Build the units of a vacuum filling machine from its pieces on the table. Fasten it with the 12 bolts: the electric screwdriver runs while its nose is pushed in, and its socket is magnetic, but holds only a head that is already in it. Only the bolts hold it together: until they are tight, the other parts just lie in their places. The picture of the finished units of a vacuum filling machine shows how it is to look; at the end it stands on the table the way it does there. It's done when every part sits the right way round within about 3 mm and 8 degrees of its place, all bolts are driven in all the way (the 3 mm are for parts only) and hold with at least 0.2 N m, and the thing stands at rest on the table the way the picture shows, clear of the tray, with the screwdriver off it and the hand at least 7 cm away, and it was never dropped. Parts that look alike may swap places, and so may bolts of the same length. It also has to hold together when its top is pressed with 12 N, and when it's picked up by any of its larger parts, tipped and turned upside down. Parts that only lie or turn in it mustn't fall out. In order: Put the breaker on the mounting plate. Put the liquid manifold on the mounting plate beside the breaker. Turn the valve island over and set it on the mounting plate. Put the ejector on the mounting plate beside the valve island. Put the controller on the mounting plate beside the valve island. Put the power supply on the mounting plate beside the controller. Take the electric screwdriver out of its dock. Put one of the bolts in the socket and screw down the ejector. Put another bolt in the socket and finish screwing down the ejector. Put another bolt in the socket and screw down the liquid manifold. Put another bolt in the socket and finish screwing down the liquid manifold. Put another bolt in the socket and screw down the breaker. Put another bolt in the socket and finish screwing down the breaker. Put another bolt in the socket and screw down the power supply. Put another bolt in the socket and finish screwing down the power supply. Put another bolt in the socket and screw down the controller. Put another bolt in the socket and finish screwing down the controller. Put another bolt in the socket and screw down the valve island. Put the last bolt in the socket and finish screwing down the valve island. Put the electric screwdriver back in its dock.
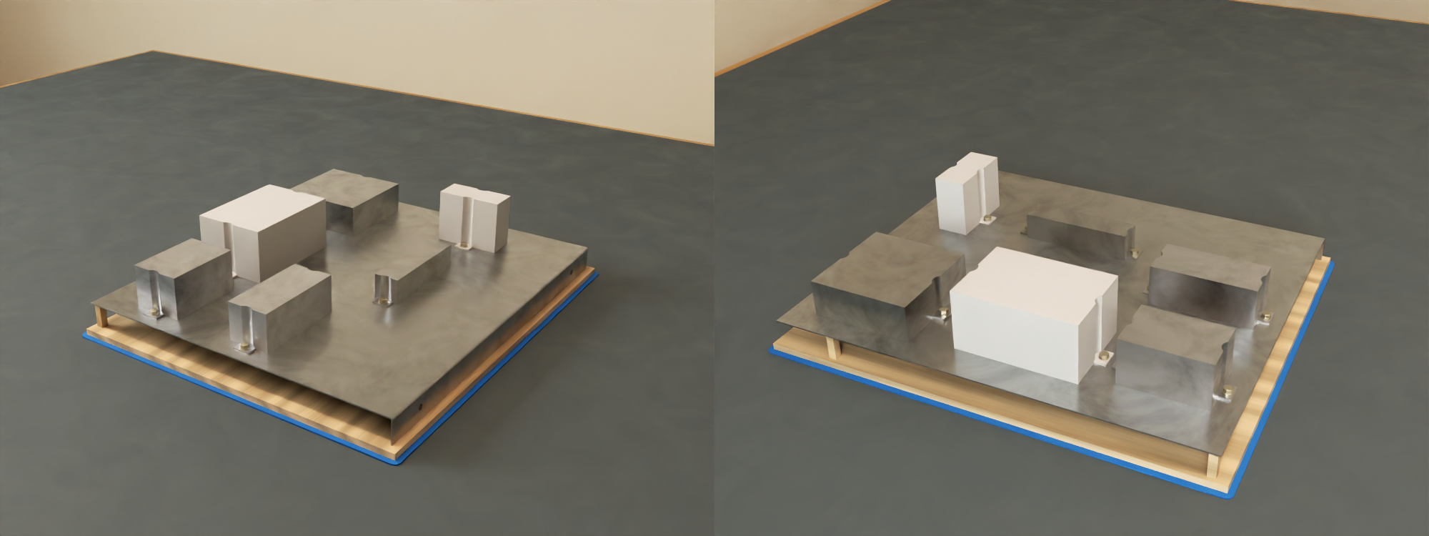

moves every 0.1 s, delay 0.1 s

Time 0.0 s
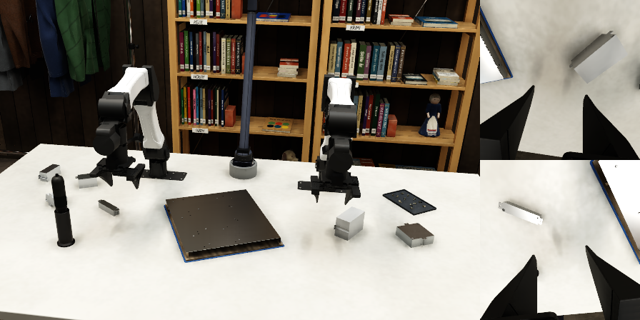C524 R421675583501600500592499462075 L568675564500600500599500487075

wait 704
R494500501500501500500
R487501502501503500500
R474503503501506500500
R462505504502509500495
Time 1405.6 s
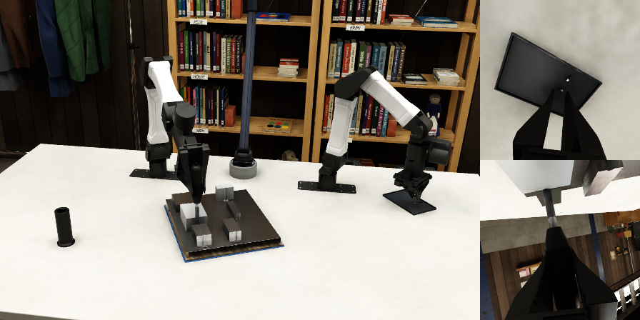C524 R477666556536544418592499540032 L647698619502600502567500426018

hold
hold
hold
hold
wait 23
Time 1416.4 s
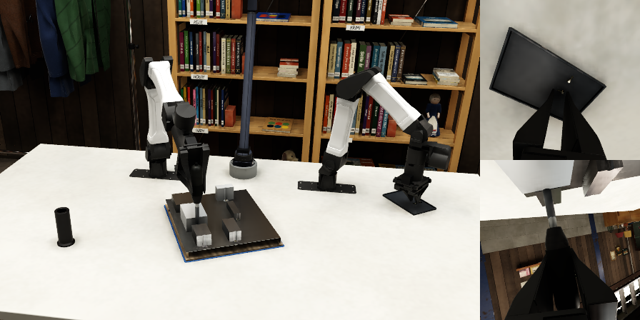C524 R477666556536544418592499540032 L646701619501600503570502428018

L500505500
hold
L500502500
hold
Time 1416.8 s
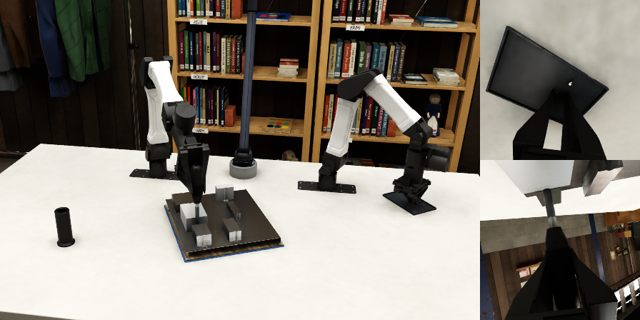C524 R477666556536544418592499540032 L646702619501600503570502429018

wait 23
R499505503503500501500 L500500500
R498508505504500501500 L501499500500500499500
R495517509507500502500
R493527513510500504500 L501500500500500499491
R492531516512500505500
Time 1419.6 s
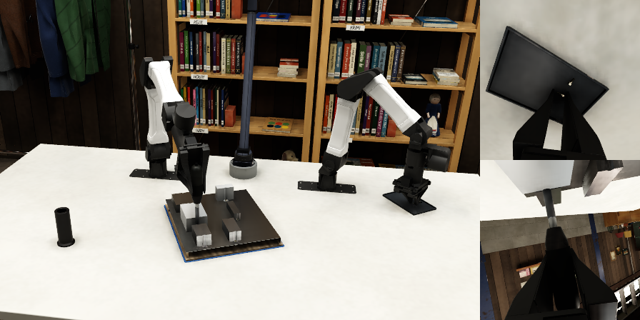C524 R476667556536544418592499540032 L646702618502600503570501429014

R492533518514500505500
R493533519 L500500500500500500500
R493533519514500506500
L500498500500499500500
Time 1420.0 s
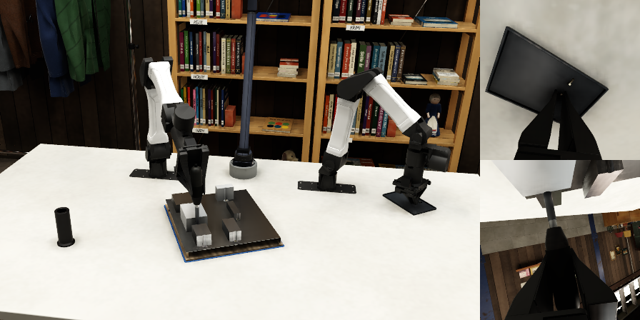C524 R476668556536545418592499540032 L646702619502600503570501429011

L499497500500498500500
R492532519 L499497500500493500500
L500499501500487500500
R492532518 L500500501500482500500
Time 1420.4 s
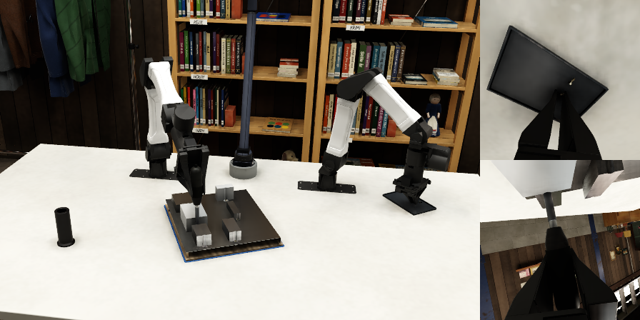C524 R476668556536545418592499540032 L646701619502600504574501433011

L500500501500480500500
L500500501500479500500
R492532519 L500500500500480499500
L500500500500480499500
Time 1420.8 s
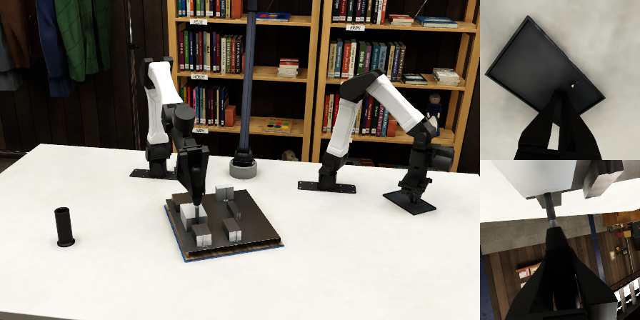C524 R476668556536545418592499540032 L646701619501600504589501454011

L500500501499480500500
L499500500499480500500
R492532519 L500500500500480500500
L500500500500480500500
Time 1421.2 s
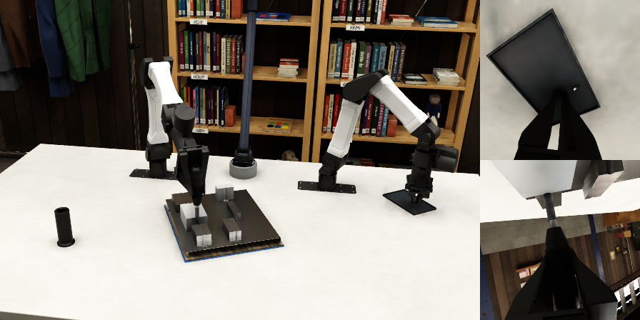C524 R476668556536545418592499540032 L646701619501600503598500478011

R492532519 L500500500500480500500
L500500500500480499500
R492532519 L500501500500480499500
L499501500500480500500
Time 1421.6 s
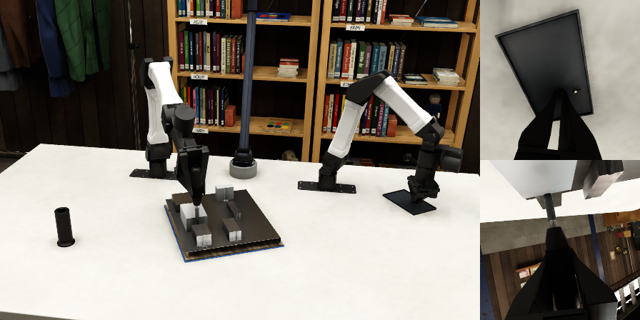C524 R477668556537545418591499540032 L646701619501600503600499503011

L499500500500480500500
L500500500500480500500
R491532518 L500500500500480499500
L500500500500480499500
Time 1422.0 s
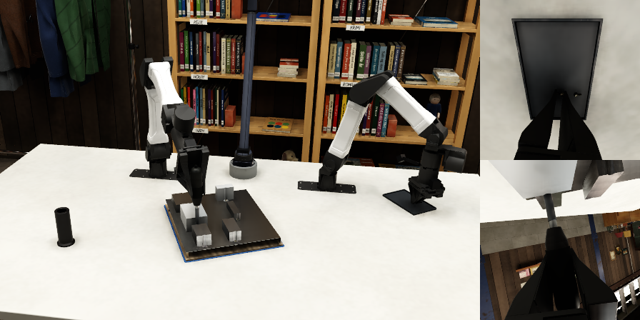C524 R476668556537545418591499540032 L646701619500600503596499529011

R492532519 L499499500500480500500
L500500500500480500500
R492532519 L500500500500480500500
L500500500500480500500
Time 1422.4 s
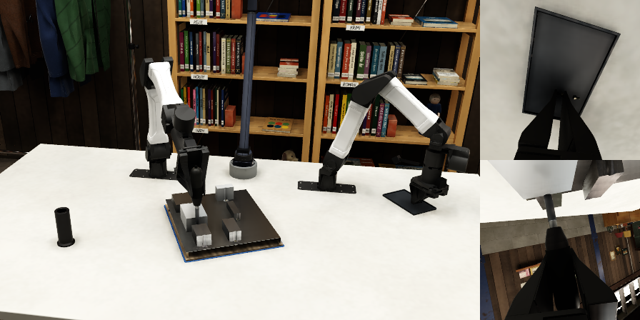C524 R476668556536545418592499540032 L646701619500600503585498552011

L500500500500480499500
R492532519 L500501500499485499500
L500503499499492500507
hold
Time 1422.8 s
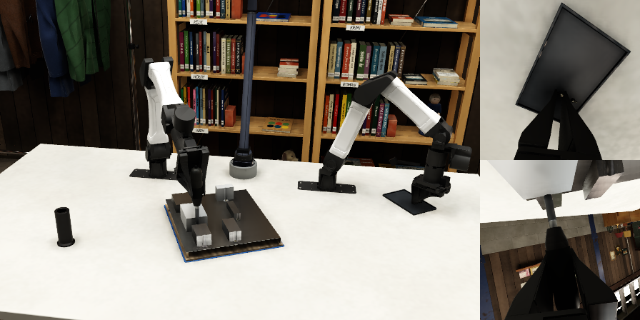C524 R477668556537545418591499541032 L646701619500600503572498570011

hold
hold
hold
L500499500
L500496500500500500500
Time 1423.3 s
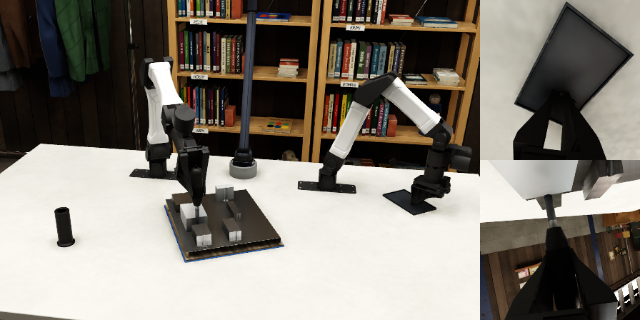C524 R477668556537545419591499541032 L646702619500600503571498570018

L500493499500501500500
L500490499500502500500
L500491499500508500500
L499495499500515500496
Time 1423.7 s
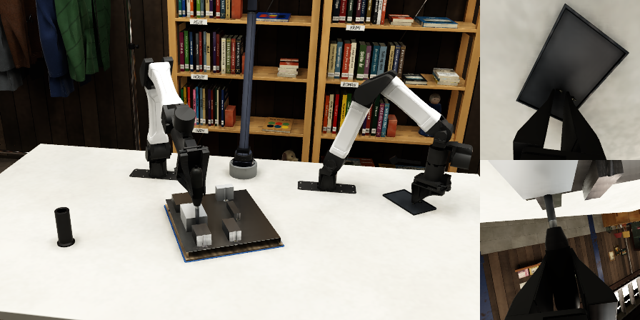C524 R477668556537545419591499541032 L646699619500600503574498567018

L500498499500519500500
L500499499500520500500
L500500500501521500500
L501500500501521500500
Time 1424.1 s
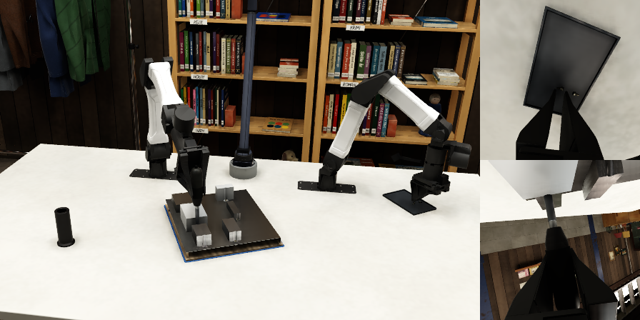C524 R477668556537545418591499541032 L646698618500600503588498547014

L501500500500521500500
L501500500500521500500
L500500500500520500500
L500499499500520500500
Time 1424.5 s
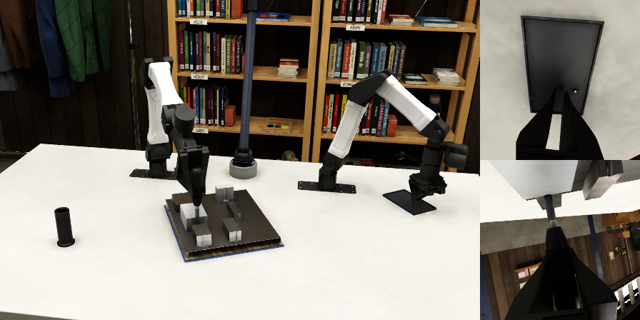C524 R477668556537545418591499541032 L646698618501600503598499522014

L500499499500521500500
L500499499501521500496
L500500499501521501500
L500500499500520501500
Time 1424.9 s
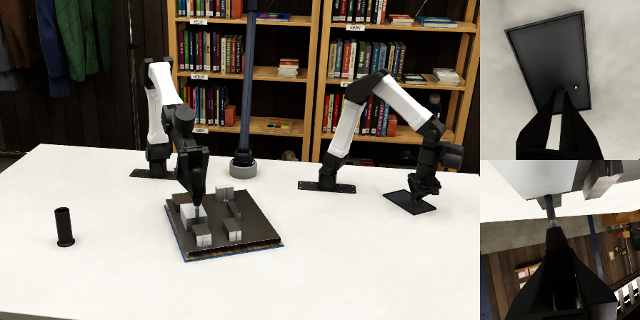C524 R477668556537545418591499541032 L646698618501600504600499495009

L500500500500520500500
L500500500500521500500
L500500499501521500500
L500500499501521500500
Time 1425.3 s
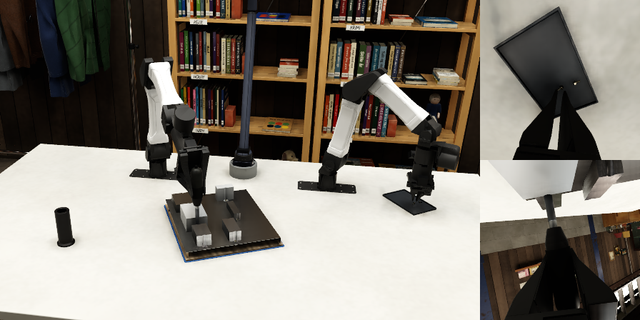C524 R477668556537545418591499541032 L646698618501600504595500469009

L500500499500521500500
L500500499500520501500
L499500499500520501500
L499500499500520500500
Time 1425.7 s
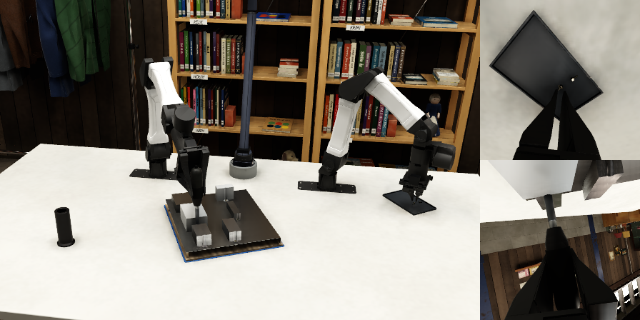C524 R477668556537545418591499541032 L646698617501600504584501445009

L500500500500518500500
L500500500500514500500
L500500499500510500500
L500500500500506500500
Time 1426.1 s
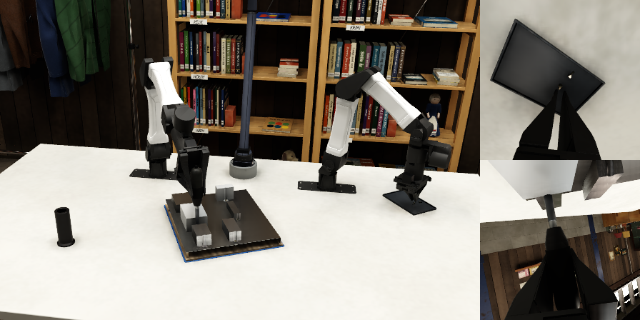C524 R477668556537545418591499541032 L646698617502600503572501430009

hold
hold
hold
hold
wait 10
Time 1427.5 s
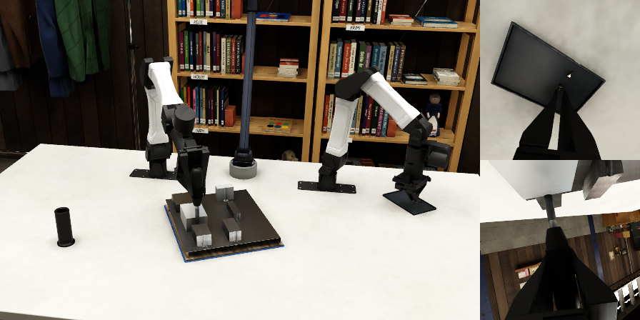C524 R477668556537545418591499541032 L645698617502600503570501429009

hold
hold
hold
hold
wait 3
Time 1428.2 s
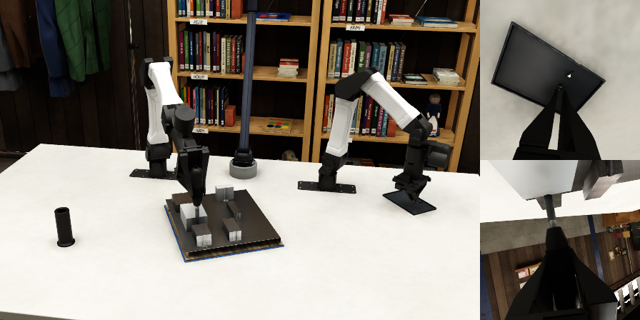C524 R477668556537545418591499541032 L645698617502600503570501429009

hold
hold
hold
hold
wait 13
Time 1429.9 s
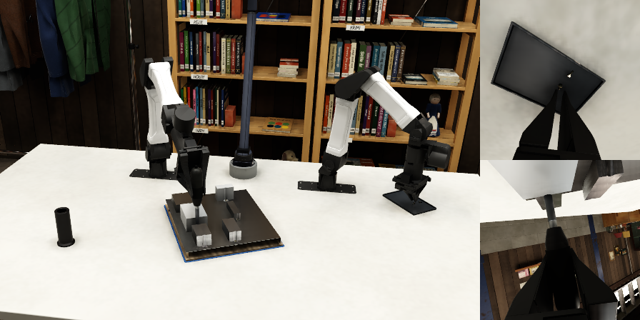C524 R477668556537545418591499541032 L645698617502600503570501429009

hold
hold
hold
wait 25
L499502499
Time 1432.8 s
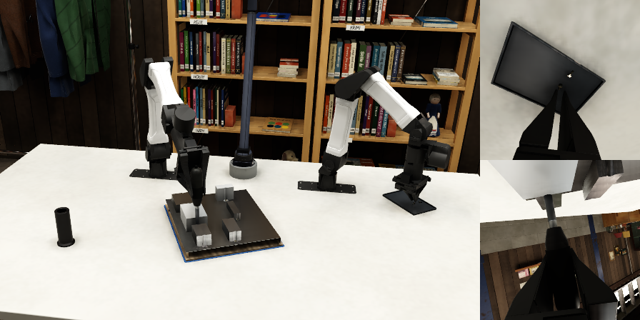C524 R477668556537545418591499541032 L645698617502600503570501429009

L498504498500501500500
L498505498
L499506499
L500506500
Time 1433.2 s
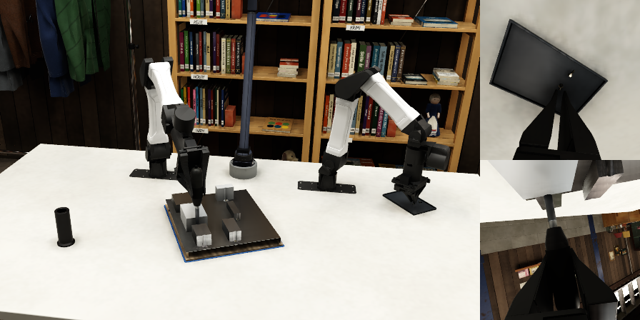C524 R477668556537545418591499541032 L645700617502600503569501428009

L500506500
L499505499
L499505500499500501500
hold
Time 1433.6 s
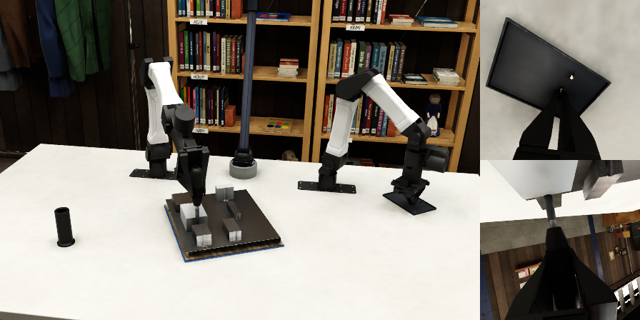C524 R477668556537545418591499541032 L645702617501600503570501428009

L500502499
hold
hold
hold
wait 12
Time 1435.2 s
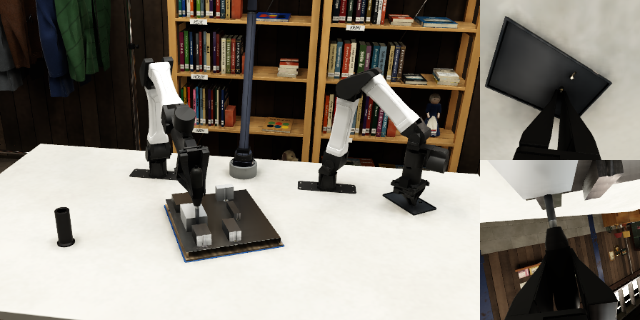C524 R477668556537545418591499541032 L645702617501600503569501428009

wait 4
L500501499500501500500
L500500499501502500500
hold
hold
L500501500500500500491
hold
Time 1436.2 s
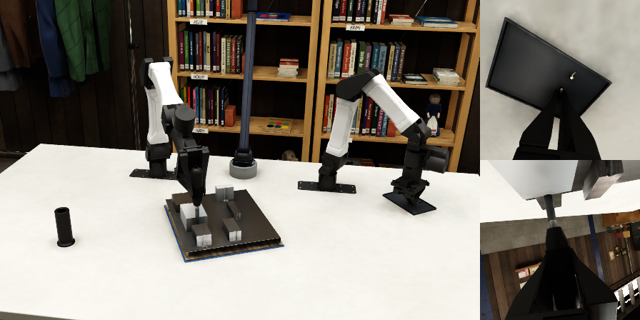C524 R477668556537545418591499541032 L645702617502600503569501427001

hold
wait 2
L499499501
L500497501
L500494501
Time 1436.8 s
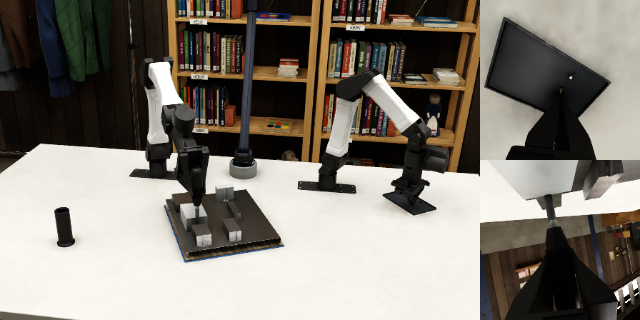C524 R477668556537545418591499541032 L645701617501600504569502427001

L500492500
L500492500
L500493500
hold
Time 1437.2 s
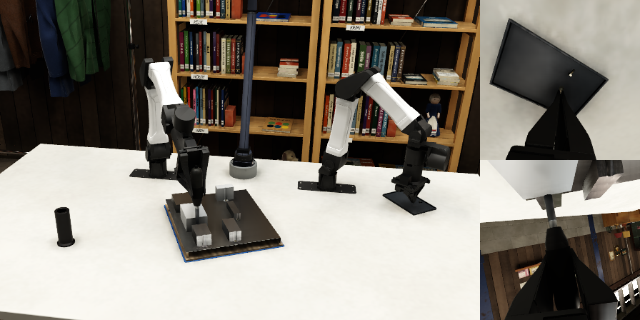C524 R477668556537545418591499541032 L645699617501600504569502427001

hold
hold
hold
hold
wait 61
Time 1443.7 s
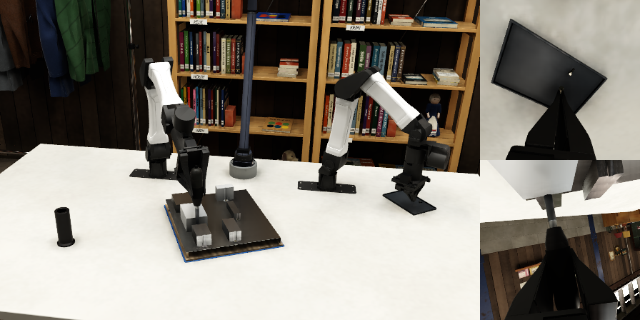C524 R477668556537545418591499541032 L645699617501600504569502427001

hold
hold
hold
hold
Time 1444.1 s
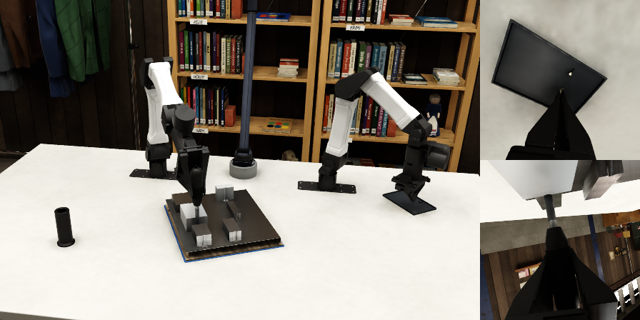C524 R477668556537545418591499541032 L645699617501600504569502427001

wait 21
R492528517513501505500 L500498500
R495516512509501503500 L500493500
R498503506504501501500 L498487498500499500500
R499493499499502499500 L494481488498496501500
R501486494496501498500 L488481477496492503500
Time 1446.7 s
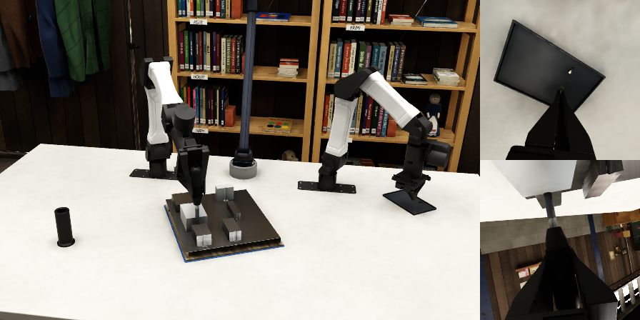C524 R477667556537544418591499540032 L644696616501600503569502428001

R502484493495501498500 L480487464495488505500
R503483494 L472494456495485507500
R502482494 L466499454495484508500
R502481495 L463501455496484509500
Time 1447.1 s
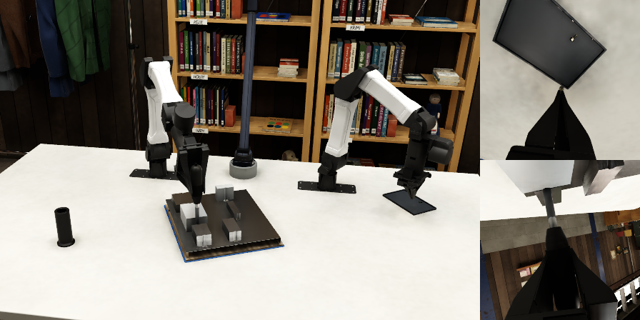C524 R477665555536543417592499540032 L637691602495600496580502440001

R502480494 L460501457497485510500
R502478493 L458500459499485510500
R503471492 L456498463500486510500
R504462493494499497500 L453498466501486510500
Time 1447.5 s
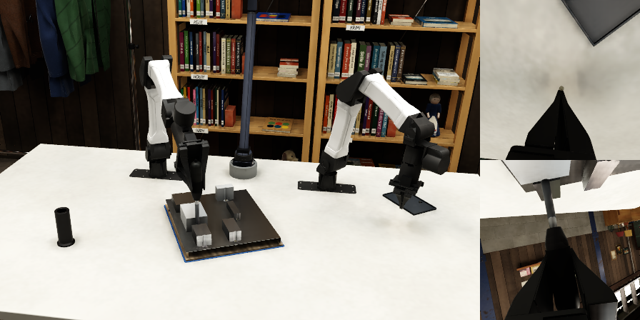C524 R477661555536544418592499540032 L622692586484598491589510456001

R505454495492497495500 L452497469502486511500
R507451499489494492500 L451496472503487511500
R508452504485491490500 L449496474504487511500
R508454508483489489500 L447496476506487511500
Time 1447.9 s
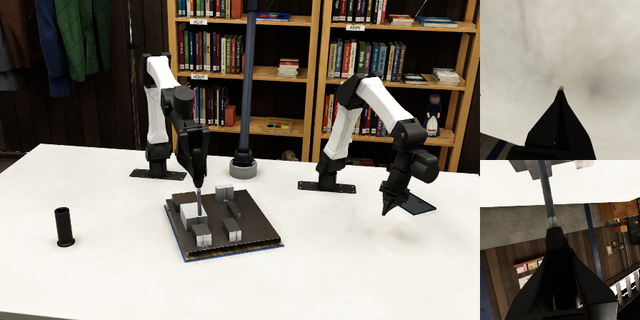C524 R478649556542537417590496544032 L605690574472595489593524472001

R508457512482488489500 L447495478507488510500
R507461515481488489500 L447494479508489510500
R506465519481487490500 L446494482508489510500
R505469522481486491500 L444494486509489510500
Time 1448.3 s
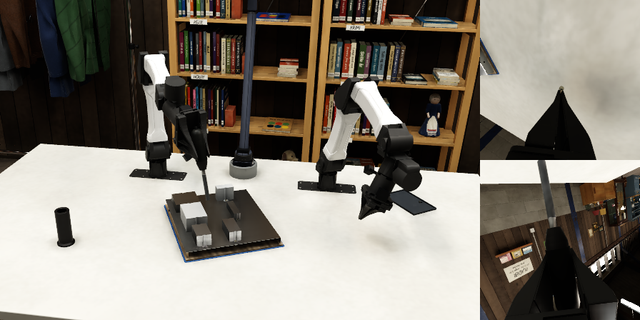C524 R480639561558518420581494558032 L585689566461592492592538489001

R504473526482485492500 L443493489510489509500
R503478530483484494500 L442492491512490509500
R503485534483484495500 L441490493512490509500
R503491533484485496500 L441490496513490508500
